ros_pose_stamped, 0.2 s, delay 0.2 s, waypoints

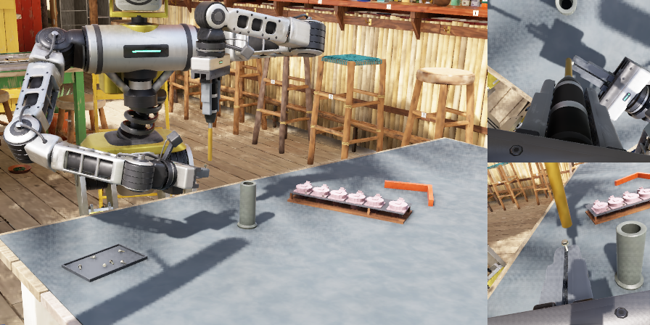R 375 64 133, -49 85 -20, 87 50 1, 2. L 369 85 287, 1 0 -100, 71 -71 0, 30. Base. Camera 1734 -404 589, -88 37 -29, 38 92 2
right_pose: {position: {x: 0.3752, y: 0.0636, z: 0.1334}, orientation: {x: -0.384, y: -0.674, z: -0.320, w: 0.544}}
right_gripper: {position: 0.0017}
left_pose: {position: {x: 0.3694, y: 0.0850, z: 0.2865}, orientation: {x: -0.924, y: -0.382, z: -0.003, w: 0.001}}
left_gripper: {position: 0.0301}
base: {forward: 0.0000, left: 0.0000, turn_left: 0.000}

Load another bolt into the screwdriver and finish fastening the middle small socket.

right_pose: {position: {x: 0.3700, y: 0.0724, z: 0.1324}, orientation: {x: -0.386, y: -0.671, z: -0.320, w: 0.546}}
right_gripper: {position: 0.0000}
left_pose: {position: {x: 0.3694, y: 0.0853, z: 0.2872}, orientation: {x: -0.924, y: -0.382, z: -0.003, w: 0.001}}
left_gripper: {position: 0.0000}
base: {forward: 0.0003, left: -0.0001, turn_left: 0.000}
